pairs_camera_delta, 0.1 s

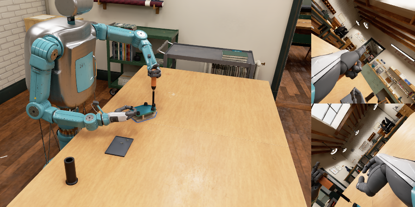R -115 21 1376, 65 -44 62, 76 27 -60, 4, tips 18 33 107, 18 61 108, 6 43 74. L -52 -155 1410, -63 20 -75, -77 -24 59, 0, tips 65 -95 80, 22 -36 63, 5 -33 60. Base. Camera 783, 4 -89 -45

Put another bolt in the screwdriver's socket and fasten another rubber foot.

R: position x=+0 y=+0 z=+0 grip=-1 thumb thumb_x=+0 thumb_y=+0 thumb_z=+0 index index_x=+0 index_y=+0 index_z=+0 middle middle_x=+0 middle_y=+0 middle_z=+0 | L: position x=-1 y=+2 z=+1 rotation rx=+0.2 ry=+0.1 rz=-0.2 thumb thumb_x=-1 thumb_y=+0 thumb_z=+0 index index_x=+0 index_y=-4 index_z=-5 middle middle_x=+1 middle_y=-6 middle_z=-6
